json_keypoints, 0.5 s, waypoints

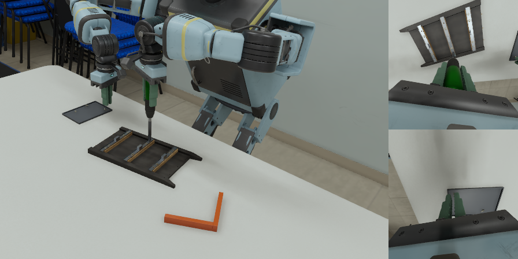R 394 -238 802, 0 -1 -100, 98 18 -1, 8. L 455 30 927, 0 0 -100, -33 -94 0, 31. Base. Camera 1242 784 1461, -70 -51 -50, -63 77 8
{"right": {"points": [394.6, -237.8, 922.2, 380.5, -241.0, 802.3, 407.6, -235.9, 802.2]}, "left": {"points": [455.6, 29.9, 1046.9, 446.8, 6.3, 926.9, 463.7, 54.3, 927.0]}, "base": [0.0, 0.0, 0.000]}

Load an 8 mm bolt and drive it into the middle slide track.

{"right": {"points": [393.4, -237.2, 921.9, 379.4, -240.2, 801.9, 407.6, -234.8, 801.9]}, "left": {"points": [455.5, 29.9, 1046.9, 451.9, 20.8, 926.9, 458.6, 39.7, 927.0]}, "base": [0.0, 0.1, 0.000]}
